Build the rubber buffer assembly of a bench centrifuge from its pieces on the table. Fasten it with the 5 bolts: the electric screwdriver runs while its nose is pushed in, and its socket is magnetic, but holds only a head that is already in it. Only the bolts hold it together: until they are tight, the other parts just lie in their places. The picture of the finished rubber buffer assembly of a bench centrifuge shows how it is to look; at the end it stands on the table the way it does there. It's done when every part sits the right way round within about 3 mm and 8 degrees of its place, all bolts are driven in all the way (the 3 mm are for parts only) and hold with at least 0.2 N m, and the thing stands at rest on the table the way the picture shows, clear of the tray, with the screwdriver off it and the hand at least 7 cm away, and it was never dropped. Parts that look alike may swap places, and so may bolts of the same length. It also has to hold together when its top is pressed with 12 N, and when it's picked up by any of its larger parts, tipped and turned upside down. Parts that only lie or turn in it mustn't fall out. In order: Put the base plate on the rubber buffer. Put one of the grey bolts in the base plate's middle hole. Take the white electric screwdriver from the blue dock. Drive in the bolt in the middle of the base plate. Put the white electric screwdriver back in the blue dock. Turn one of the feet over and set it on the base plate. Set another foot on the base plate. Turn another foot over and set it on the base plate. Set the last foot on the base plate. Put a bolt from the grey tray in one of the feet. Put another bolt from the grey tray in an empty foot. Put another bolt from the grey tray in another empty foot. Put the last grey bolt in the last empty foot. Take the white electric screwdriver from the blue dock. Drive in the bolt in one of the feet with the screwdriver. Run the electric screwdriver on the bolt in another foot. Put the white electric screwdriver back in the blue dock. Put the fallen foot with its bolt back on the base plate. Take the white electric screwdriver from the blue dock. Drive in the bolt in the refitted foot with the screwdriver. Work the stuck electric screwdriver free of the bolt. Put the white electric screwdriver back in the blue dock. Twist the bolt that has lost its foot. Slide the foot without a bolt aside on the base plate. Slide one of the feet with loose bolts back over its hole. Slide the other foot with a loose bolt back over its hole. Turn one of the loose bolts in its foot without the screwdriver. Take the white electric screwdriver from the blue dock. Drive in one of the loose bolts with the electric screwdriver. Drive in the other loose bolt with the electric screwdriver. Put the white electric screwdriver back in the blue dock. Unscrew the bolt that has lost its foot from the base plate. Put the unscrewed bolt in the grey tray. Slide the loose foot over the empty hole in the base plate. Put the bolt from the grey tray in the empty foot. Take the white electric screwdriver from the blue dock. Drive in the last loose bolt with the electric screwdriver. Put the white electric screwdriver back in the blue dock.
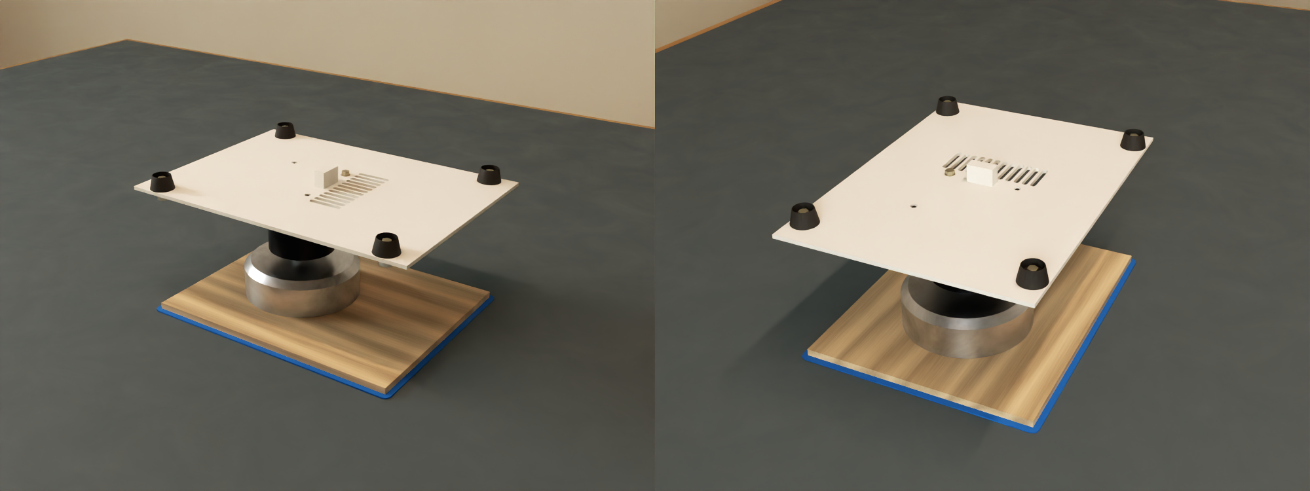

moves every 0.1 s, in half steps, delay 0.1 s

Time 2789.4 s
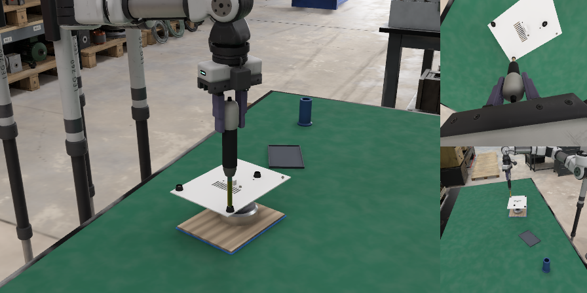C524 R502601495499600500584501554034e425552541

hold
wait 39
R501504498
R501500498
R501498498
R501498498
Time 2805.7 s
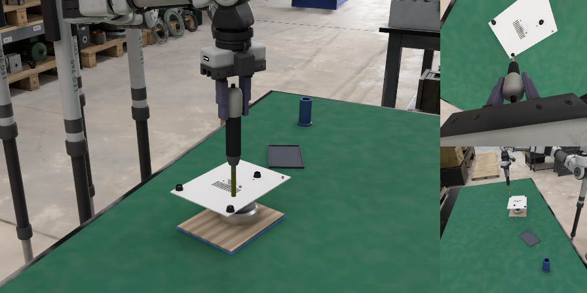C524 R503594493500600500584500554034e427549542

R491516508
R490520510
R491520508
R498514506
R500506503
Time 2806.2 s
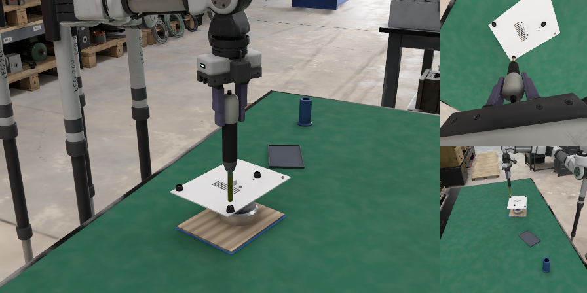C524 R501599495500600499584501554034e424551542

hold
hold
R500498500
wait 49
R498502499
hold
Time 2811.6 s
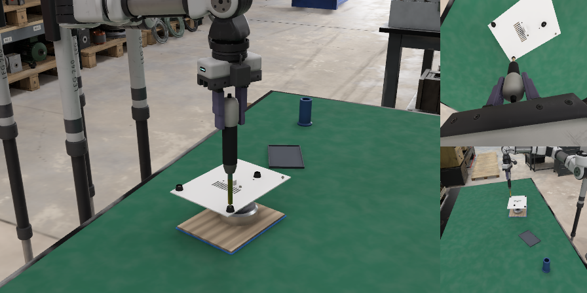C524 R502600495500600499584500554034e424551542

hold
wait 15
R497498500
hold
hold
hold
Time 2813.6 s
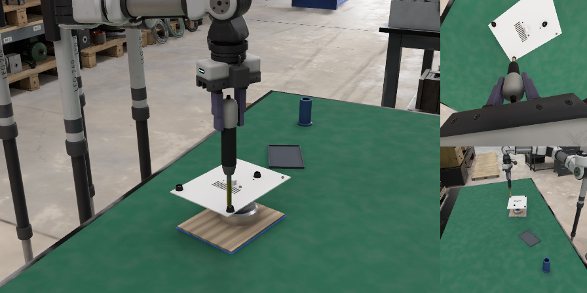C524 R501600495500600500584500554034e424552542

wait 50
R500498500
hold
R500500500
hold
R498500499
hold
hold
hold
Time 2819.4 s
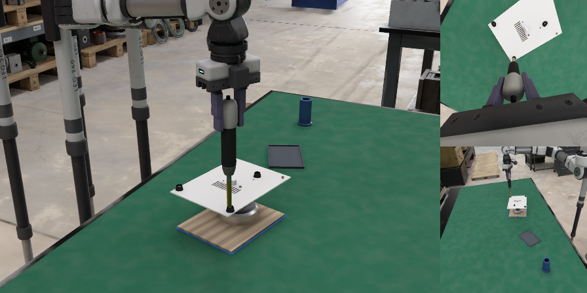C524 R501600495500600499584500554034e424552542

hold
hold
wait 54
R500498500
R500496500
R500492500
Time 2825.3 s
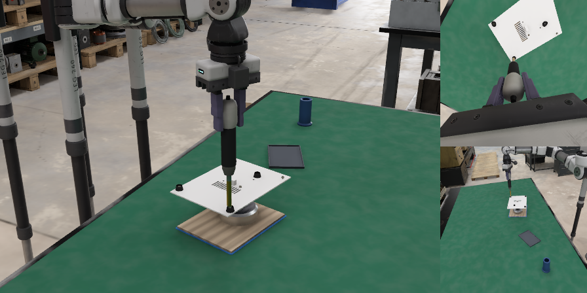C524 R501600495500600500584500554034e424552542

R500488500
R501482498
R504480498
R505478496
R506480495
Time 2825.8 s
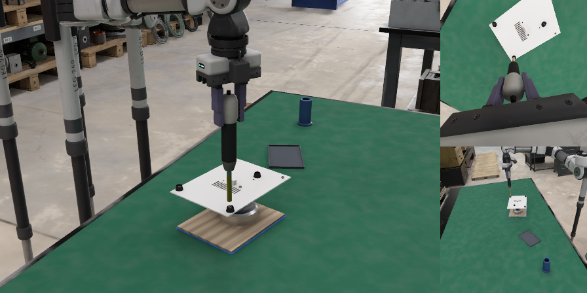C524 R502597495500600500584500554034e425550542

R508482493
R506486495
R502490497
hold
hold
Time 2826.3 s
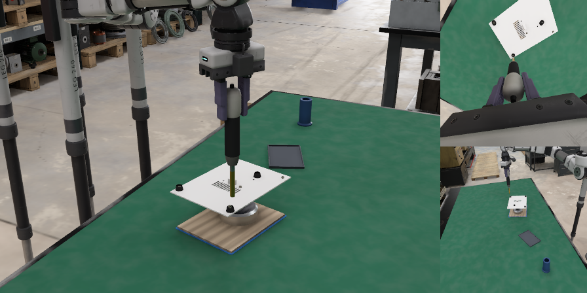C524 R503594494500600500584500554034e427549542

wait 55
R497502500
R495508504
R492518507
R491522508
R494520505
R498512503
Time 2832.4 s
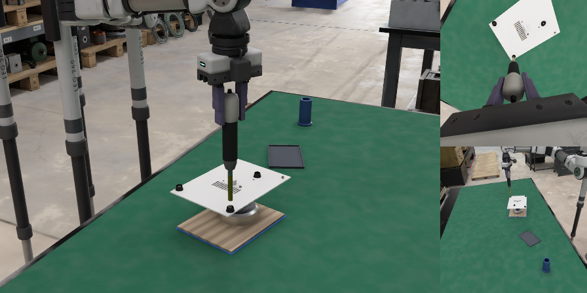C524 R501598495500600499584501554034e424551542

hold
R500500500
hold
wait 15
R500500500
hold
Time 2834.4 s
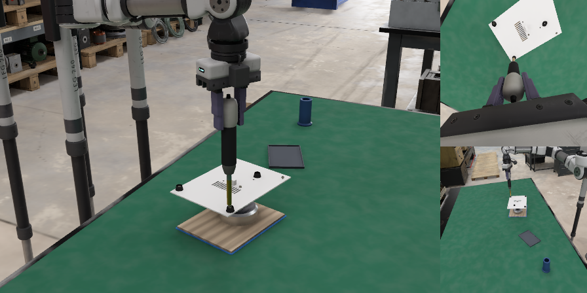C524 R501600495500600500584500554034e424551542

hold
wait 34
R500498503
hold
hold
hold
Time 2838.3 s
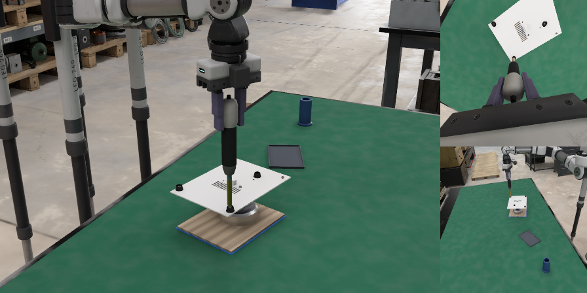C524 R501600495500600500584500554034e424551542

hold
hold
hold
hold
hold
hold
hold
hold
hold
hold
hold
hold
hold
hold
R502496501
hold
hold
hold
hold
R500498500
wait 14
R498498499
hold
hold
hold
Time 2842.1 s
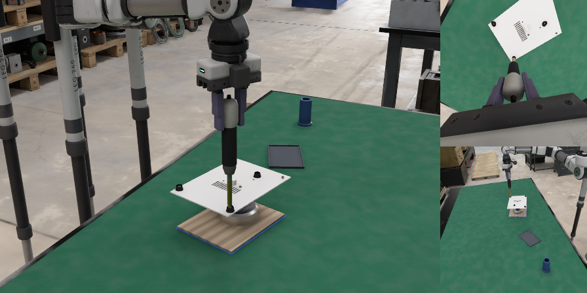C524 R501600495500600500584500554034e424551541

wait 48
R500500500
R500502500
hold
hold
hold
hold
